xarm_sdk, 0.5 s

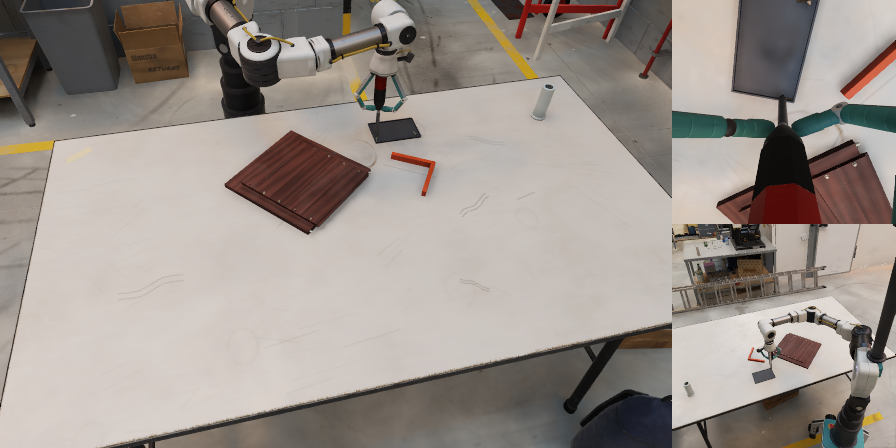R 584 -187 853, -1 -7 -100, 27 -96 7, 18, tips 0 -15 166, 13 7 166, -14 7 166. Base. Camera 903 -1390 1783, -23 61 -76, 93 36 1
arm.set_servo_cartesian([583.8, -187.2, 853.0, 176.2, 1.5, 15.5])
arm.set_gripper_position(87)
arm.move_thumb(0.0, -15.3, 166.4)
arm.move_index(13.0, 6.8, 166.3)
arm.move_middle(-14.3, 7.5, 166.4)
base.move(0.0, 0.0, 0.0)

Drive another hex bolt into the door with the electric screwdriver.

arm.set_servo_cartesian([571.5, -156.8, 851.3, 159.5, -11.1, -10.5])
arm.set_gripper_position(15)
arm.move_thumb(0.0, -2.5, 158.5)
arm.move_index(-0.1, -2.0, 158.3)
arm.move_middle(-0.2, -3.4, 156.4)
base.move(-0.1, 0.1, 0.0)
